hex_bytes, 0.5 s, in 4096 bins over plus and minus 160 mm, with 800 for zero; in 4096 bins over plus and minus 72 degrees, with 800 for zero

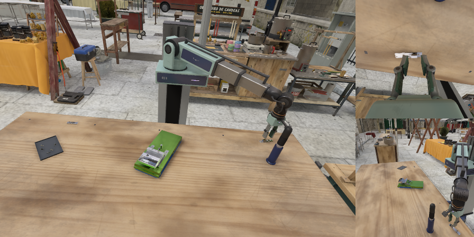R 570 625 790, -1 100 0, -97 -1 -23, 31. Base. Camera 686, 4 57 82, 100 -8 0

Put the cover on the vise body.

7997FA8C6800800800ACB800800800
